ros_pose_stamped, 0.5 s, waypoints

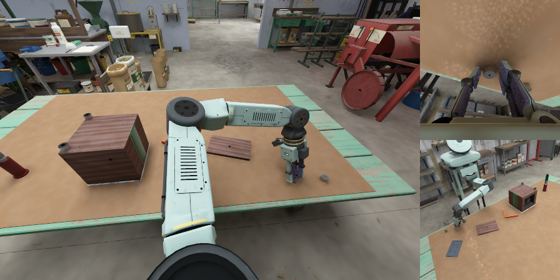R 566 -377 25, -32 -19 -93, 49 -87 0, 38. Base. Head -6 43. Camera 239 -9 554, 73 -8 -68, -11 -99 0
pose: {position: {x: 0.5656, y: -0.3766, z: 0.0255}, orientation: {x: 0.949, y: 0.251, z: -0.184, w: 0.050}}
gripper: {position: 0.0384}
base: {forward: 0.0000, left: 0.0000, turn_left: 0.000}
head: {pan: -0.106, tilt: 0.749}

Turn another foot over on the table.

pose: {position: {x: 0.5664, y: -0.3765, z: 0.0243}, orientation: {x: 0.949, y: 0.251, z: -0.185, w: 0.048}}
gripper: {position: 0.0004}
base: {forward: 0.0001, left: 0.0001, turn_left: 0.000}
